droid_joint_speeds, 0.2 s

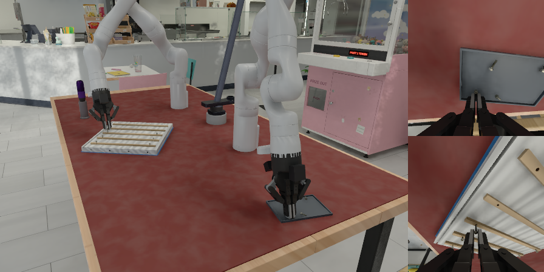R joints 18 45 -1 98 -45 37 -73, 522 -25 63, 0 46 -89, -100 0 -1, 6. L joints -70 38 -5 120 56 9 110, 223 764 30, 4 29 -96, -99 13 -1, 2. Camera 730 1251 489, -44 -82 -36, -88 47 0

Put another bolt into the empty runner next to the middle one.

[-0.01, 0.02, -0.01, 0.00, -0.01, -0.01, 0.01, 1.00, 0.00, 0.00, 0.00, 0.00, 0.00, 0.00, 0.00, 1.00]
